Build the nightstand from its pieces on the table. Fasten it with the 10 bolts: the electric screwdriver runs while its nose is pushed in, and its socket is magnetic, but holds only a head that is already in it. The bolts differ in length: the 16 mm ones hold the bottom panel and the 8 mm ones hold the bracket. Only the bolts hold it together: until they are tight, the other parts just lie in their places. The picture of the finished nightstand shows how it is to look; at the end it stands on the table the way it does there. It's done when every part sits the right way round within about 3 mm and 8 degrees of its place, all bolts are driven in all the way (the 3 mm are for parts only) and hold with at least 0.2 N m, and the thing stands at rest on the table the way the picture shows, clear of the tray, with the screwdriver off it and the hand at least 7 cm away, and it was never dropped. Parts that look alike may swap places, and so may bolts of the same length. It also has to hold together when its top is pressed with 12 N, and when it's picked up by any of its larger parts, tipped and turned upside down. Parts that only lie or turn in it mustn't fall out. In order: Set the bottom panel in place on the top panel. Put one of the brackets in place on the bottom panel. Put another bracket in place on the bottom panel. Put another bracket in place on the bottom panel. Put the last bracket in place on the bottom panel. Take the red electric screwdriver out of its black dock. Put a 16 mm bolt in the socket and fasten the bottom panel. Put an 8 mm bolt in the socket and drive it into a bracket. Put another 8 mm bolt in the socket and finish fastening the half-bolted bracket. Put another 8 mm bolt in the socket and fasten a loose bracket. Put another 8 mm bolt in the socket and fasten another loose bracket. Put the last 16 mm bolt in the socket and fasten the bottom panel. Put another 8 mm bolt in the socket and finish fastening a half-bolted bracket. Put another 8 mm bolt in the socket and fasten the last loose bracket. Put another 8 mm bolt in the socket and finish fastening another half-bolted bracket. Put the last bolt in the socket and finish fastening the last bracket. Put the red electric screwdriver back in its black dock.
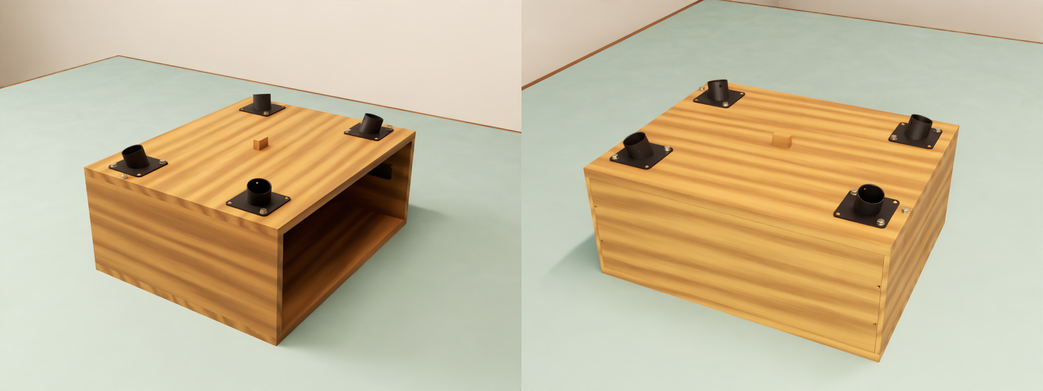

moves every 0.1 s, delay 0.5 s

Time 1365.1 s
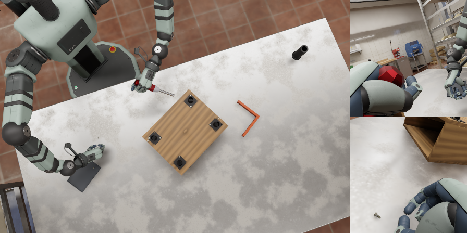C581 R409844267493587549600502509000t514531591i515548591m506536562r492534555e361750275 L460799324440567457497551586000t530445586i516471560m505472560r493475556e492736418

L540473507492479518500
L540474507491480519500
L541474507489481519500
L540473508488482519500
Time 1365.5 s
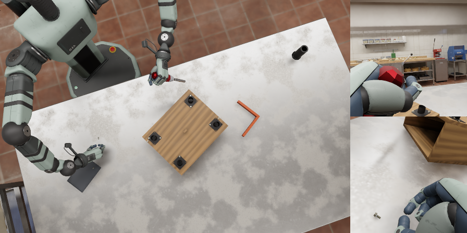C581 R409844267493587549600502509000t514531591i515548591m506536562r492534555e361750275 L481785326444547432450546573000t530445586i516471560m505472560r493475556e492738433

L537474507489483518500
L533476506490484516500
L525481505492487512500t498496496
L517487503494491508500
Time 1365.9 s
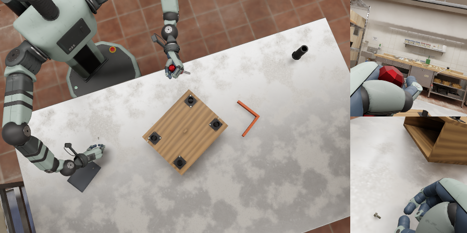C581 R409844267493587549600502509000t514531591i515548591m506536562r492534555e361749274 L499773329458523412419534548000t530445586i516471560m505472560r493475556e492741442

L509492502497495505500
L503496501t498496498r500490487
hold
hold
